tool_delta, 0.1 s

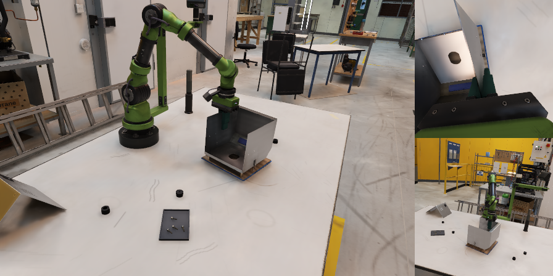R 81 435 990, -2 100 2, -74 -2 67, 5. Camera 563, 2 45 90, 100 -5 0

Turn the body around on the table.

R515502498504501482495
